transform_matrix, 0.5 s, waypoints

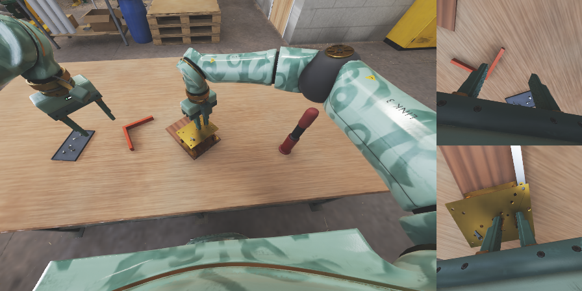R 543 22 90, -1 0 -100, 61 -79 -1, 25. L 489 322 182, 0 0 -100, -71 70 0, 70. Base. Camera 175 -6 507, 54 -5 -84, -9 -100 0
right matrix: 0.792 0.611 -0.007 0.543 0.611 -0.792 0.001 0.022 -0.005 -0.005 -1.000 0.090; gripper: 0.025
left matrix: -0.703 -0.711 -0.001 0.489 -0.711 0.703 0.001 0.322 0.000 0.001 -1.000 0.182; gripper: 0.070
base: 0.000 0.000 0.000

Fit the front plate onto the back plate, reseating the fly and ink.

right matrix: 0.792 0.611 -0.008 0.542 0.611 -0.792 0.003 0.022 -0.005 -0.008 -1.000 0.088; gripper: 0.000
